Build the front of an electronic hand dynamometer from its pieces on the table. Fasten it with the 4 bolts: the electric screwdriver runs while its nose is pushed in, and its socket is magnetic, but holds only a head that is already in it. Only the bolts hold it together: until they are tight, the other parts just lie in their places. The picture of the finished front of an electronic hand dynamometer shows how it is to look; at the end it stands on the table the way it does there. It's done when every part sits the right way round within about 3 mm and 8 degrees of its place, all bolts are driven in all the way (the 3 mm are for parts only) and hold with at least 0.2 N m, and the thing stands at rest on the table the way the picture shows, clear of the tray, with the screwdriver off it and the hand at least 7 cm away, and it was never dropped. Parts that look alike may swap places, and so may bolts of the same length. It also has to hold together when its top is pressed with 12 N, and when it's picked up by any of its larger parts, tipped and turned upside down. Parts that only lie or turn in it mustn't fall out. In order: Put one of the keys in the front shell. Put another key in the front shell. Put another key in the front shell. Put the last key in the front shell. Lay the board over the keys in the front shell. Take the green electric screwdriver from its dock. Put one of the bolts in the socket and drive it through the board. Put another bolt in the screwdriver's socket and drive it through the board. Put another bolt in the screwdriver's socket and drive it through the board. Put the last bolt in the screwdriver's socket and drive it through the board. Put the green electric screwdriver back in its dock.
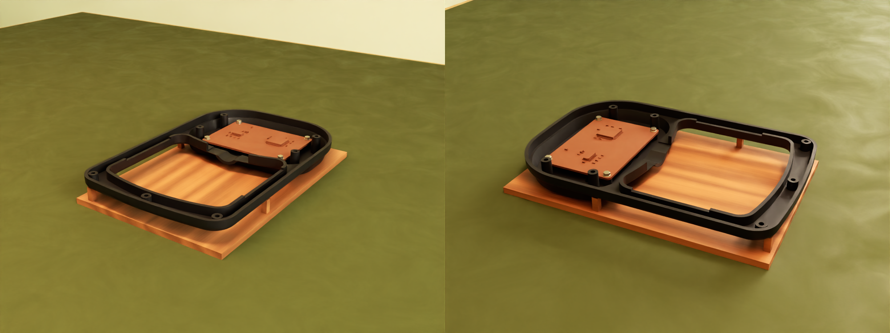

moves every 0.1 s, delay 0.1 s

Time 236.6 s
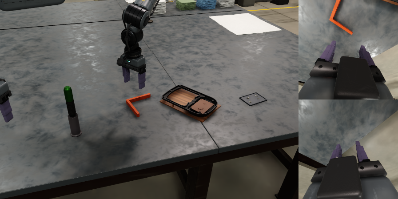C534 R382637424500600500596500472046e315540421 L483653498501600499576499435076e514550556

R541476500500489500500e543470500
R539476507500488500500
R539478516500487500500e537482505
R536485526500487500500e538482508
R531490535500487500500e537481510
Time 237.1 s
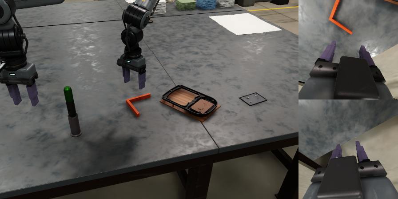C534 R404626429500600500600500495046e337528423 L483653498501600499576499435076e515551556

R527494541500488500500
R522498545500488500500
R519500546500489500500
R518500546500489500500
R517500544501490500500
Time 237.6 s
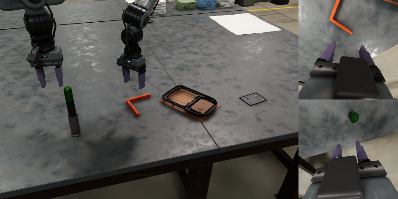C534 R417624453499600499598501518046e355526428 L483653498501600499576499435076e515551556

R514500534501492499500e523498511
R509501521500495499500
R504500509500497500500
R501500503
hold
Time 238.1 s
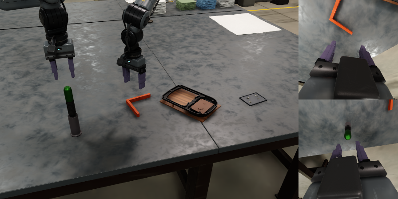C534 R422624464500600500596500526046e363525431 L483653498501600499576499435076e515551556

hold
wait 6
R500504501
R499512502
R498522503
R498532505
